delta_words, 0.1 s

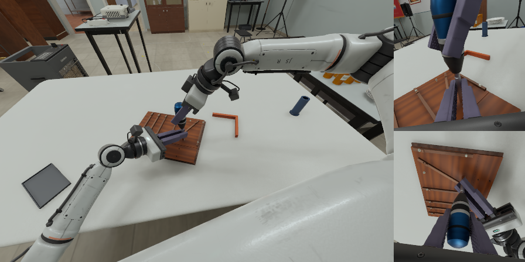R -70 331 344, -53 84 14, -26 0 -97, 37. L -57 424 342, 73 35 59, 63 1 -78, 11. Base. Head -20 50. Camera 489, 0 77 64, 100 0 0

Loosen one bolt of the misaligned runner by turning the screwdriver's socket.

R right 0 close 10 L left 1 tipaway 0 close 11 B500500500
